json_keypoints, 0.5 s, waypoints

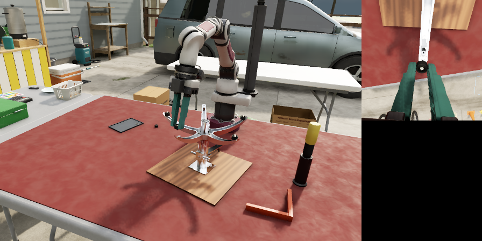R 557 -37 236, 19 -7 -98, 31 95 0, 18. Camera 1217 218 557, -86 -32 -40, -36 93 3
{"arm": {"points": [533.5, -29.5, 353.6, 550.9, -55.3, 236.2, 562.6, -19.5, 236.1]}}

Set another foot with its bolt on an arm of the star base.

{"arm": {"points": [534.2, -29.1, 346.6, 553.0, -51.1, 229.2, 562.1, -22.6, 229.1]}}
